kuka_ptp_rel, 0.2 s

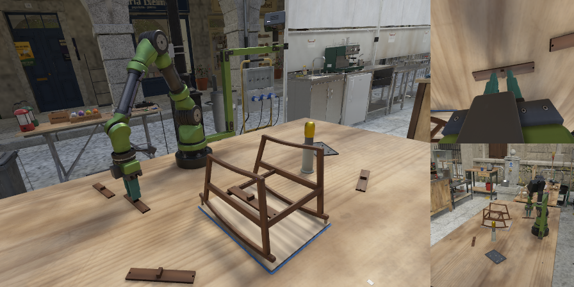R joints 54 23 -4 122 -8 41 3, 183 -292 36, 0 0 -100, -96 -28 0, 22. Camera 871 -317 416, -84 41 -35, 47 88 -9

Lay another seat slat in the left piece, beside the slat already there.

PTP_REL {A1 0.12, A2 0.73, A3 0.05, A4 0.17, A5 0.40, A6 -1.05, A7 0.12}
